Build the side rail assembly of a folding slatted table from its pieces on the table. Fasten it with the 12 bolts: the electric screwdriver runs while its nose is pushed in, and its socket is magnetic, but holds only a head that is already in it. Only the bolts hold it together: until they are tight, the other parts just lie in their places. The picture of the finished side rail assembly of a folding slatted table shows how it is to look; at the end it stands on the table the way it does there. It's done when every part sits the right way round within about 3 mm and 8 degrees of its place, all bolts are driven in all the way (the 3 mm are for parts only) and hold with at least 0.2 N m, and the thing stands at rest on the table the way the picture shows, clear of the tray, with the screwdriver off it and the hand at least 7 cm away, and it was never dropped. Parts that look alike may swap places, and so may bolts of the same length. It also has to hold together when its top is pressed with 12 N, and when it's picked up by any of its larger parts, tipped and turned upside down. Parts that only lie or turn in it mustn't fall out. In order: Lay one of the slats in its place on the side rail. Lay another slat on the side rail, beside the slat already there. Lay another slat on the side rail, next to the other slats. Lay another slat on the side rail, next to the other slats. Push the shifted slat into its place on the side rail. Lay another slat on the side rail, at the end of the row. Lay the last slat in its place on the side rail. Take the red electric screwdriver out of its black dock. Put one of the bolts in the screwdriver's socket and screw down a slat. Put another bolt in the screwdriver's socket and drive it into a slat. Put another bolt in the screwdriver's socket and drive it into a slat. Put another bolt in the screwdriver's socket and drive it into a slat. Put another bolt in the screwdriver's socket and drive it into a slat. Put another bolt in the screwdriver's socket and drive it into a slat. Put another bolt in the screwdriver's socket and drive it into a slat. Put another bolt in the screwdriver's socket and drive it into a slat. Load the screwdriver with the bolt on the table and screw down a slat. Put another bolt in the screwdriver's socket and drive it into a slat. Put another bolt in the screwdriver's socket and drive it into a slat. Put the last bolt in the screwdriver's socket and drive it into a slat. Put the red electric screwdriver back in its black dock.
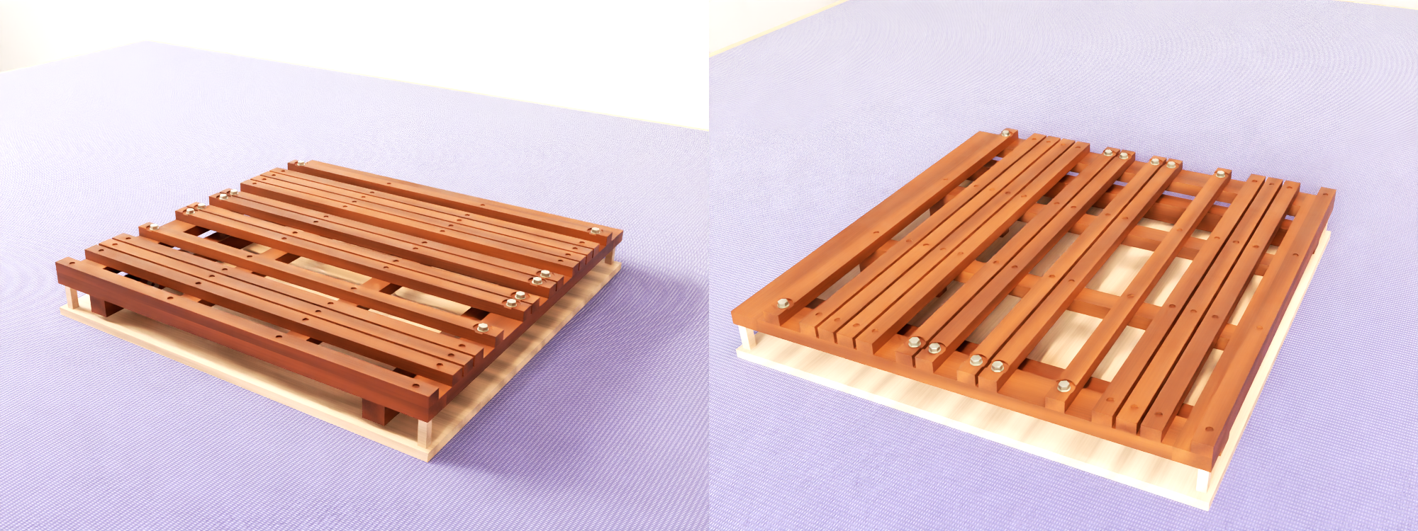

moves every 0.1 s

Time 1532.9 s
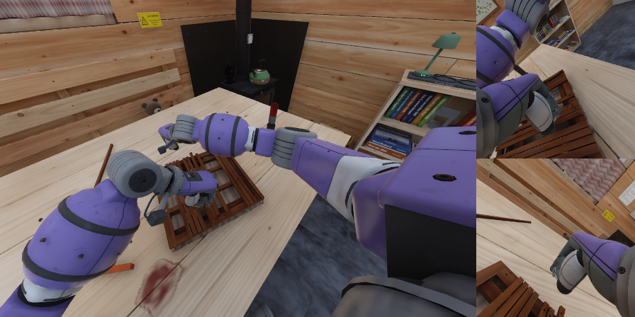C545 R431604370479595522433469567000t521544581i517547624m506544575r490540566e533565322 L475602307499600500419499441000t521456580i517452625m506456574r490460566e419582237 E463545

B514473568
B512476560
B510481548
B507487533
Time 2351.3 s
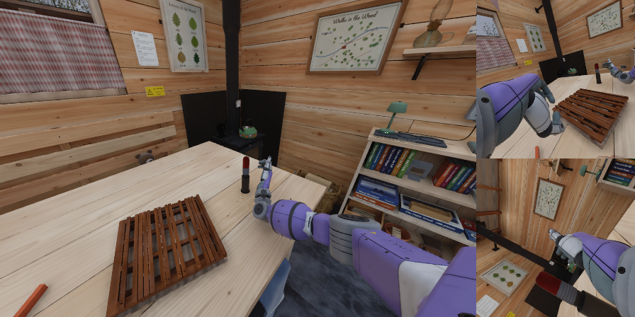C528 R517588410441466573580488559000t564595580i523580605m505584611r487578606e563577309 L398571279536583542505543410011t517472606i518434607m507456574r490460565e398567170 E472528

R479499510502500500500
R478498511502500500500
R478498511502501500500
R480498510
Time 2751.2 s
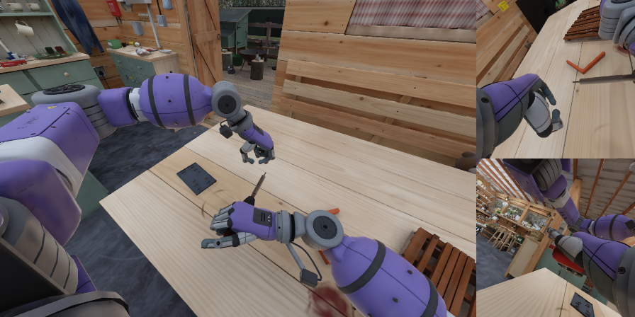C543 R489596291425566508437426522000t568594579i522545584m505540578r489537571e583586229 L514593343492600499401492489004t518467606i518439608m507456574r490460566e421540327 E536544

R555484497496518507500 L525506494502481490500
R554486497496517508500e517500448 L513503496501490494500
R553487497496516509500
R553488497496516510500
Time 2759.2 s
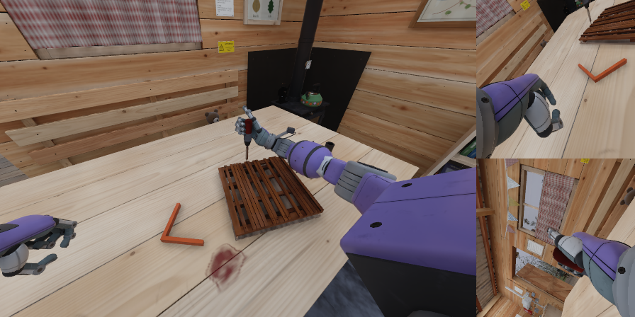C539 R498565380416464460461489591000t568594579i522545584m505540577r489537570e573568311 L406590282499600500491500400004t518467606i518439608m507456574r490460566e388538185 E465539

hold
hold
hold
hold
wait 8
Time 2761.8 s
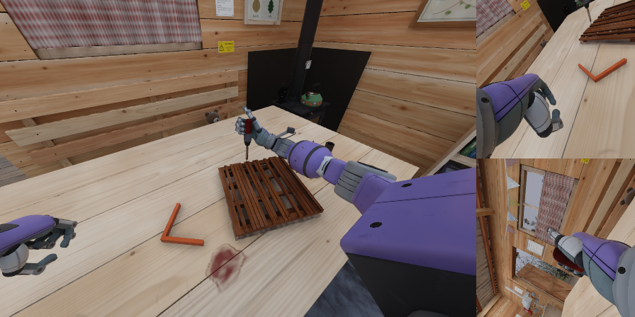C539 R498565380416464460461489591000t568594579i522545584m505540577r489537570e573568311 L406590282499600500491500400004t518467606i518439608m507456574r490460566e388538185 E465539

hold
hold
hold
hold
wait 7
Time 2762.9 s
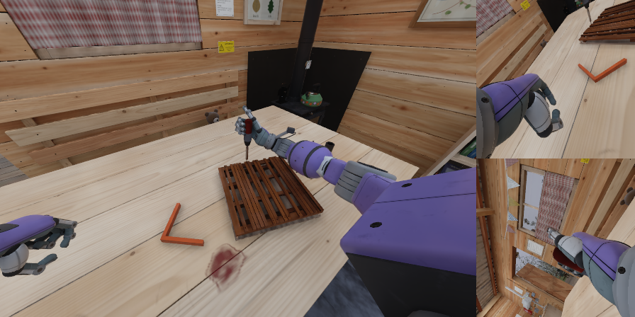C539 R498565380416464460461489591000t568594579i522545584m505540577r489537570e573568311 L406590282499600500491500400004t518467606i518439608m507456574r490460566e388538185 E465539

hold
hold
hold
hold
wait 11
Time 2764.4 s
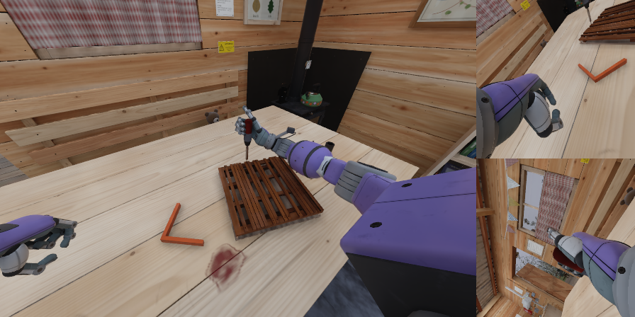C539 R498565380416464460461489591000t568594579i522545584m505540577r489537570e573568311 L406590282499600500491500400004t518467606i518439608m507456574r490460566e388538185 E465539

hold
hold
hold
hold
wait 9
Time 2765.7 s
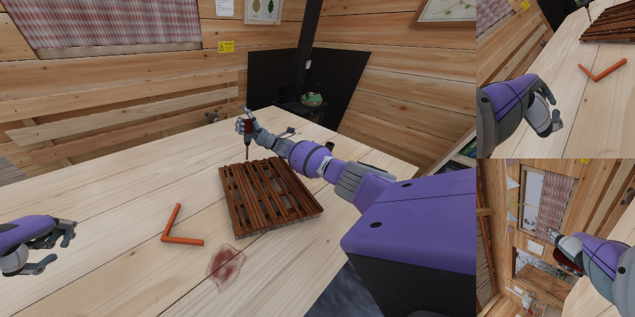C539 R498565380416464460461489591000t568594579i522545584m505540577r489537570e573568311 L406590282499600500491500400004t518467606i518439608m507456574r490460566e388538185 E465539

hold
hold
hold
hold
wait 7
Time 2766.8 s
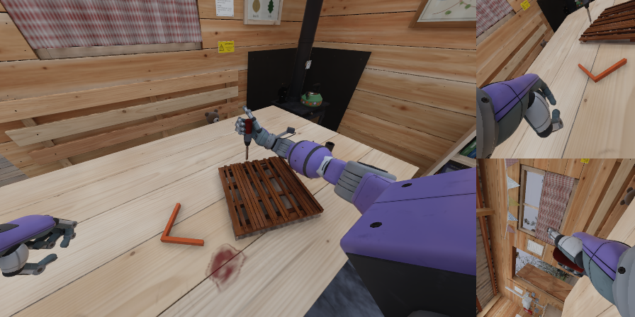C539 R498565380416464460461489591000t568594579i522545584m505540577r489537570e573568311 L406590282499600500491500400004t518467606i518439608m507456574r490460566e388538185 E465539

hold
hold
hold
hold
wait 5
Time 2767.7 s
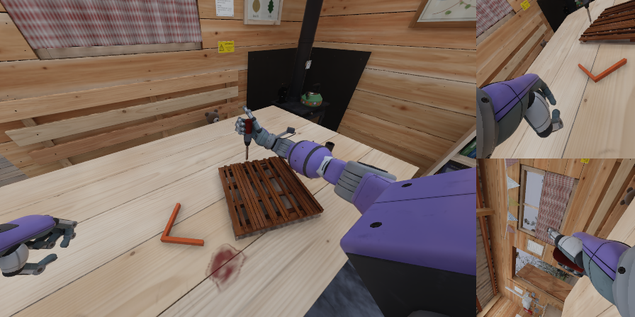C539 R498565380416464460461489591000t568594579i522545584m505540577r489537570e573568311 L406590282499600500491500400004t518467606i518439608m507456574r490460566e388538185 E465539

hold
hold
hold
hold
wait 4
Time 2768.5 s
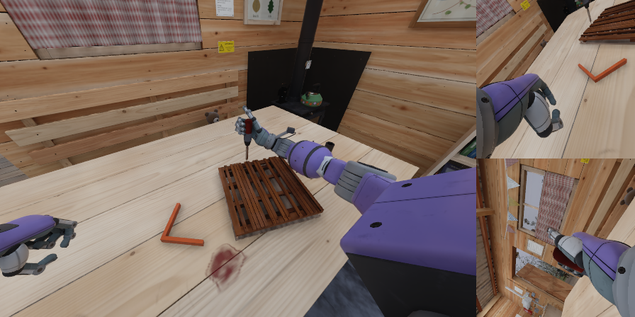C539 R498565380416464460461489591000t568594579i522545584m505540577r489537570e573568311 L406590282499600500491500400004t518467606i518439608m507456574r490460566e388538185 E465539

hold
hold
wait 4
R499500500
R498503499
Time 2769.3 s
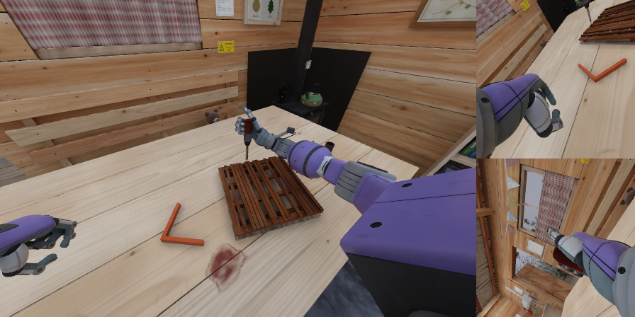C539 R498565380416464460461489591000t568594579i522545584m505540577r489537570e573568311 L406590282499600500491500400004t518467606i518439608m507456574r490460566e388538185 E465539

R497505498m501501492
hold
hold
Rm500501492
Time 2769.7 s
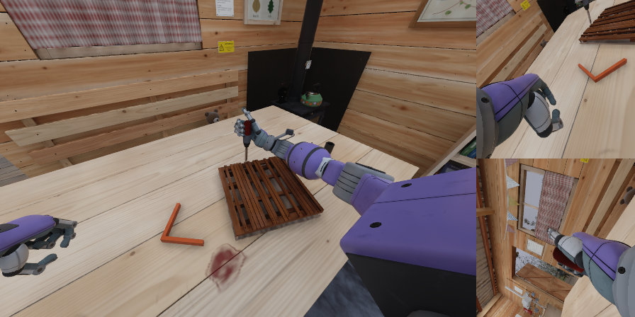C539 R497571381416464460461489592000t568594579i522545584m505539577r489537570e572573312 L405595284499600500490500400004t518467606i518439608m507456574r490460566e387543187 E465539

hold
hold
hold
hold
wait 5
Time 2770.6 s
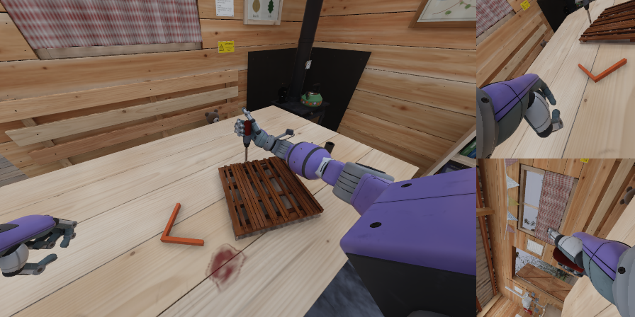C539 R497567379416464460461489591000t568594579i522545584m505539577r489537570e573569311 L406590282499600500491500400004t518467606i518439608m507456574r490460566e388538185 E465539

hold
hold
hold
hold
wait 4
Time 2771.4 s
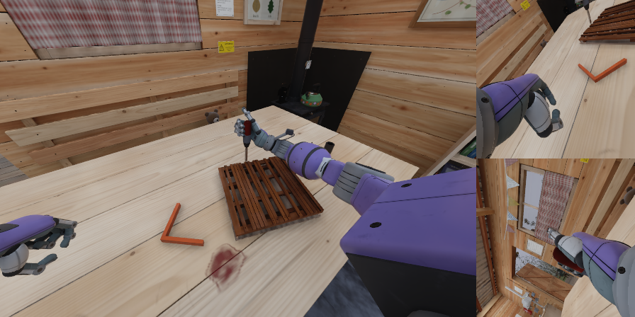C539 R497567379416464460461489591000t568594579i522545584m505539577r489537570e573569311 L406590282499600500491500400004t518467606i518439608m507456574r490460566e388538185 E465539

hold
hold
hold
hold
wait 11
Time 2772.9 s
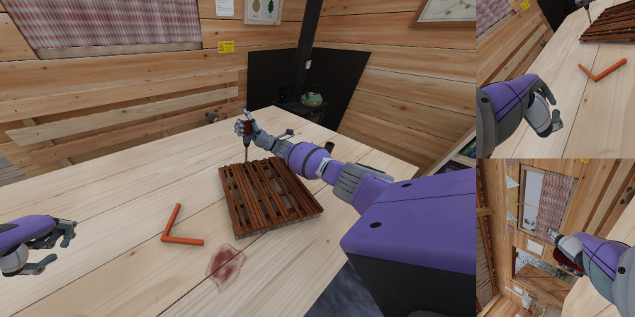C539 R497567379416464460461489591000t568594579i522545584m505539577r489537570e573569311 L406590282499600500491500400004t518467606i518439608m507456574r490460566e388538185 E465539

hold
hold
hold
hold
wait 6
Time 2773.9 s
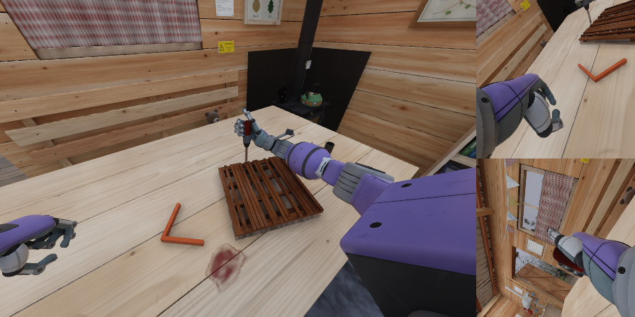C539 R497567379416464460461489591000t568594579i522545584m505539577r489537570e573569311 L406590282499600500491500400004t518467606i518439608m507456574r490460566e388538185 E465539

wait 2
R500500499
hold
R500501499
R500502500
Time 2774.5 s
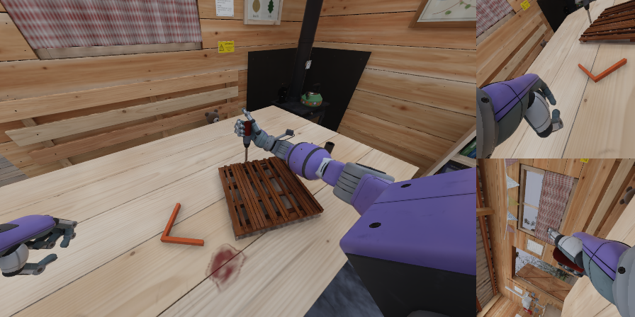C539 R497567379416464460461489591000t568594579i522545584m505539577r489537570e573569311 L406590282499600500491500400004t518467606i518439608m507456574r490460566e388538185 E465539

R500504500
R500504500
R500505499
hold
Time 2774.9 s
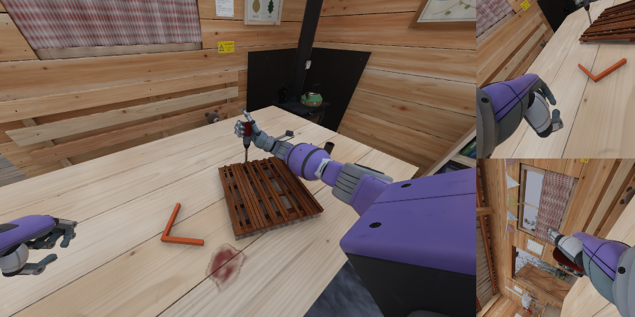C539 R497568379416465459461489591000t568594579i522545584m505539577r489537570e572569311 L406590282499600500491500400004t518467606i518439608m507456574r490460566e388539186 E465539

R500505500
hold
hold
hold
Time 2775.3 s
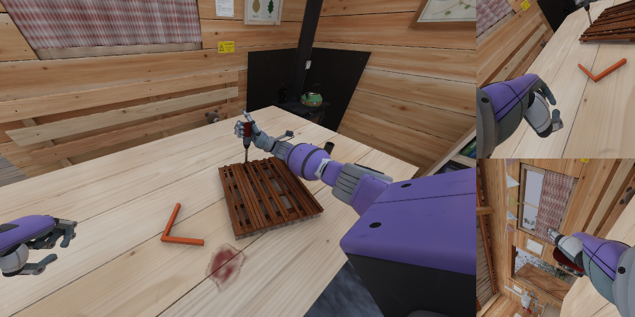C539 R497569379415465459461489591000t568594579i522545584m505539577r489537570e572569311 L406590282499600500491500400004t518467606i518439608m507456574r490460566e388539186 E465539

hold
R500499500
hold
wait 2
R500497500
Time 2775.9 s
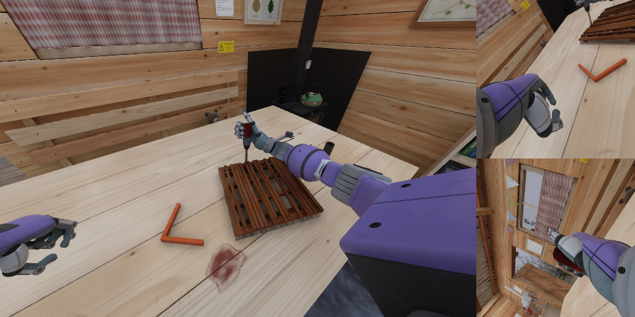C539 R497569379416464460461489591000t568594579i522545584m505539577r489537570e572570311 L406590282499600500491500400004t518467606i518439608m507456574r490460566e388538185 E465539

R500495499
R500494499
R500495499
R500496500
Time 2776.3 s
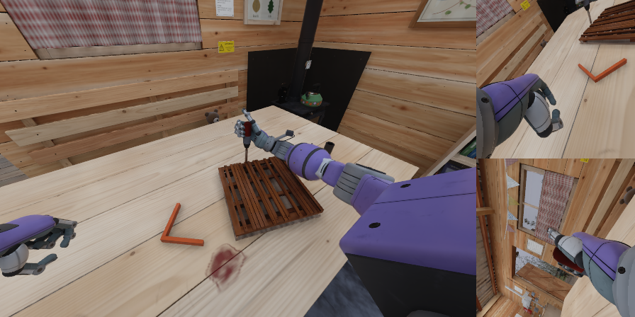C539 R497567379416464459461489591000t568594579i522545584m505539577r489537570e573569311 L406590282499600500491500400004t518467606i518439608m507456574r490460566e388538185 E465539

hold
hold
hold
hold
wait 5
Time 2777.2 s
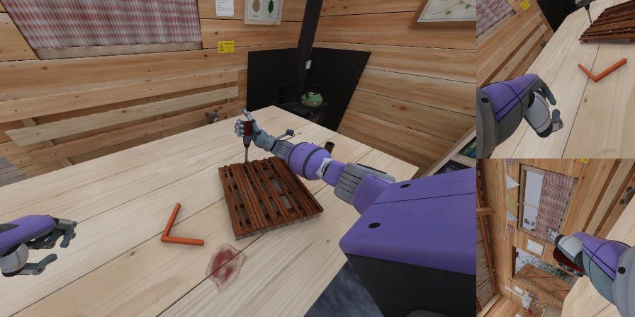C539 R497567379416464460461489591000t568594579i522545584m505539577r489537570e573569311 L406590282499600500491500400004t518467606i518439608m507456574r490460566e388538185 E465539

hold
hold
hold
hold
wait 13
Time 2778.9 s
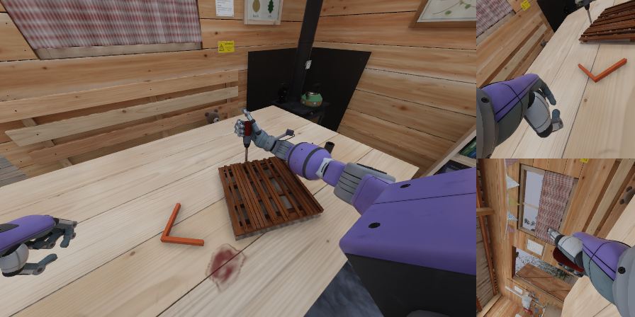C539 R497567379416464460461489591000t568594579i522545584m505539577r489537570e573569311 L406590282499600500491500400004t518467606i518439608m507456574r490460566e388538185 E465539

hold
hold
hold
hold
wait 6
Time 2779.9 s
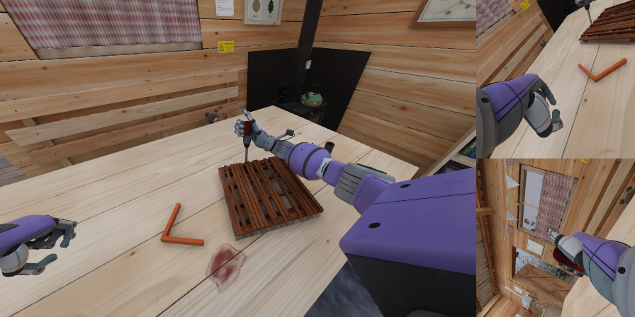C539 R497567379416464460461489591000t568594579i522545584m505539577r489537570e573569311 L406590282499600500491500400004t518467606i518439608m507456574r490460566e388538185 E465539

hold
hold
hold
hold
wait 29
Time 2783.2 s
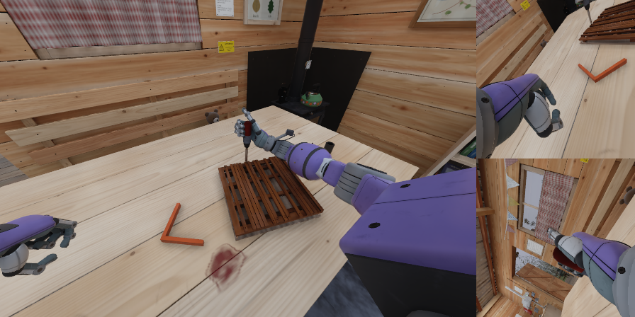C539 R497567379416464460461489591000t568594579i522545584m505539577r489537570e573569311 L406590282499600500491500400004t518467606i518439608m507456574r490460566e388538185 E465539

hold
hold
hold
hold
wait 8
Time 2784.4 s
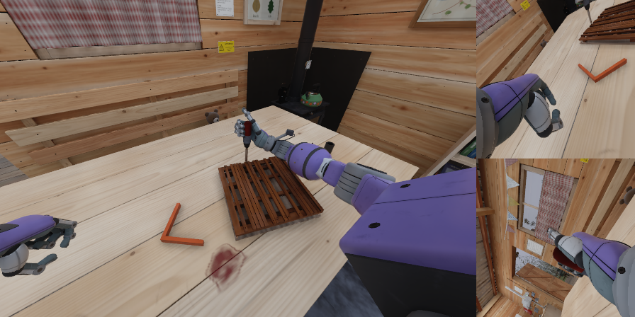C539 R497567379416464460461489591000t568594579i522545584m505539577r489537570e573569311 L406590282499600500491500400004t518467606i518439608m507456574r490460566e388538185 E465539

hold
hold
hold
hold
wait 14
